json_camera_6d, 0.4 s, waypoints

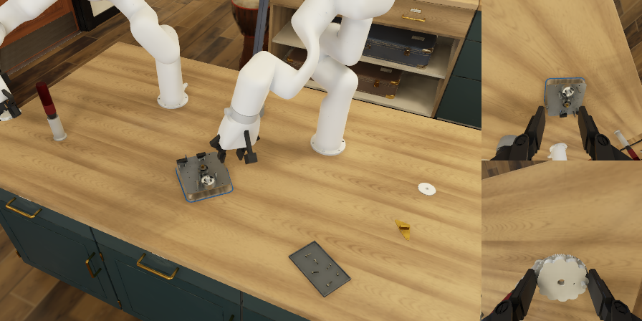R -803 -172 1434, 22 79 57, -84 -15 53, 72. L -26 -21 1159, -22 64 73, -91 15 -40, 48. Camera 1739, 0 -74 -68
{"right": {"position": [-0.803, -0.172, 1.434], "rotation": [-0.500, 0.593, -0.631, -0.838, -0.147, 0.526], "gripper": 0.072}, "left": {"position": [-0.026, -0.021, 1.159], "rotation": [0.362, 0.751, -0.552, -0.906, 0.145, -0.398], "gripper": 0.048}}

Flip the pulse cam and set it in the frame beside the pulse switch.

{"right": {"position": [-0.730, -0.122, 1.298], "rotation": [-0.408, 0.599, -0.689, -0.785, 0.155, 0.600], "gripper": 0.057}, "left": {"position": [-0.044, -0.037, 1.164], "rotation": [0.340, 0.866, -0.366, -0.822, 0.085, -0.563], "gripper": 0.083}}
